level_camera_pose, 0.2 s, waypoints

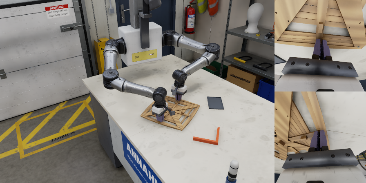R 89 866 1127, 0 100 1, -63 1 -77, 5. L 238 867 1352, -1 100 0, -79 0 61, 5. Base. Camera 896, -3 51 86, 100 6 0
R522717532500600501437501423005 L559717588499600500421500561005 B500500500

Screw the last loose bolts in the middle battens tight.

R522717532500600500437500423006 L559717588500600500460500592006
